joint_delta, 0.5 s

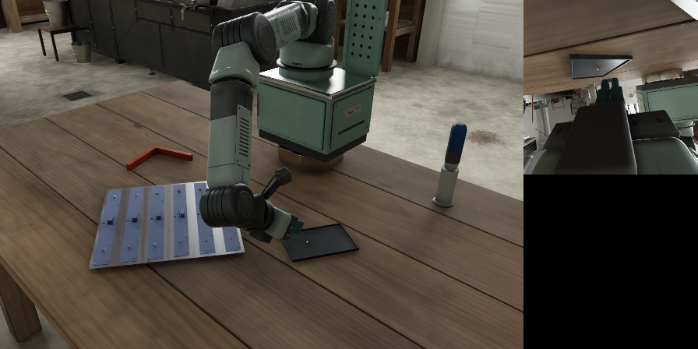R joints -17 82 19 60 4 88 27, 357 243 49, -81 0 -59, 0 -100 0, 6. Camera 975 748 609, -63 -61 -48, -70 72 0

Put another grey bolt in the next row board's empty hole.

R537360460673445290472494
